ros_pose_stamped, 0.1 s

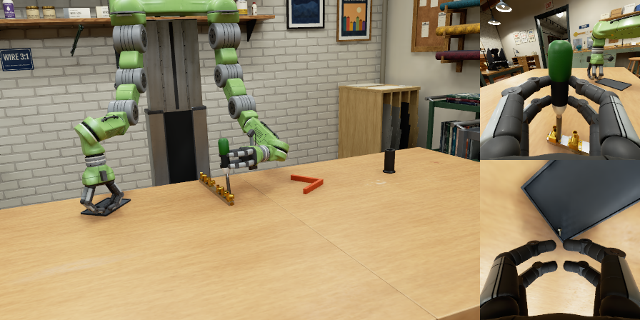R 550 -392 780, 10 4 -99, -34 94 0, 9, tips 18 -12 131, 18 12 131, -18 12 130, -18 -12 131. L 589 7 901, 39 -92 6, -91 -39 -13, 21, tips 19 18 145, 18 -19 145, -18 -19 145, -18 19 145. Base. Camera 1858 -417 1242, -91 34 -25, 36 93 -5
right_pose: {position: {x: 0.5500, y: -0.3916, z: 0.7804}, orientation: {x: -0.173, y: 0.983, z: 0.010, w: 0.055}}
right_gripper: {position: 0.0086}
right_thumb: {thumb_x: 0.0181, thumb_y: -0.0125, thumb_z: 0.1305}
right_index: {index_x: 0.0184, index_y: 0.0121, index_z: 0.1305}
right_middle: {middle_x: -0.0184, middle_y: 0.0123, middle_z: 0.1304}
right_ring: {ring_x: -0.0184, ring_y: -0.0119, ring_z: 0.1305}
left_pose: {position: {x: 0.5889, y: 0.0072, z: 0.9008}, orientation: {x: 0.544, y: -0.416, z: 0.632, w: 0.362}}
left_gripper: {position: 0.0212}
left_thumb: {thumb_x: 0.0190, thumb_y: 0.0182, thumb_z: 0.1452}
left_index: {index_x: 0.0184, index_y: -0.0190, index_z: 0.1450}
left_middle: {middle_x: -0.0184, middle_y: -0.0192, middle_z: 0.1450}
left_ring: {ring_x: -0.0184, ring_y: 0.0186, ring_z: 0.1451}
base: {forward: 0.0000, left: 0.0000, turn_left: 0.000}

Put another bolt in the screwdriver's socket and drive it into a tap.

right_pose: {position: {x: 0.5497, y: -0.3917, z: 0.7806}, orientation: {x: -0.173, y: 0.983, z: 0.010, w: 0.055}}
right_gripper: {position: 0.0088}
right_thumb: {thumb_x: 0.0181, thumb_y: -0.0126, thumb_z: 0.1306}
right_index: {index_x: 0.0184, index_y: 0.0122, index_z: 0.1307}
right_middle: {middle_x: -0.0184, middle_y: 0.0127, middle_z: 0.1309}
right_ring: {ring_x: -0.0184, ring_y: -0.0126, ring_z: 0.1312}
left_pose: {position: {x: 0.5871, y: 0.0077, z: 0.9005}, orientation: {x: 0.544, y: -0.417, z: 0.632, w: 0.362}}
left_gripper: {position: 0.0064}
left_thumb: {thumb_x: 0.0186, thumb_y: -0.0109, thumb_z: 0.1302}
left_index: {index_x: 0.0174, index_y: 0.0249, index_z: 0.1160}
left_middle: {middle_x: -0.0194, middle_y: 0.0249, middle_z: 0.1160}
left_ring: {ring_x: -0.0194, ring_y: -0.0254, ring_z: 0.1162}
base: {forward: 0.0001, left: 0.0000, turn_left: 0.000}
